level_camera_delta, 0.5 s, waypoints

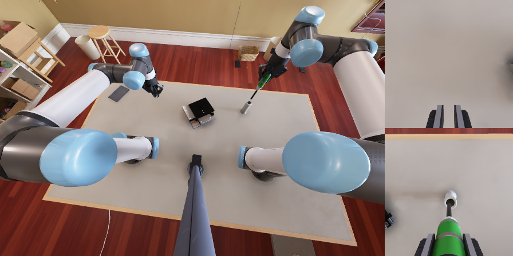R 391 512 532, -1 100 4, 99 2 -12, 31. L -230 640 532, 0 100 0, 99 0 -12, 12. Camera 842, 0 91 42, 100 0 0

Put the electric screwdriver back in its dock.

R502585500499500500469 L500500500
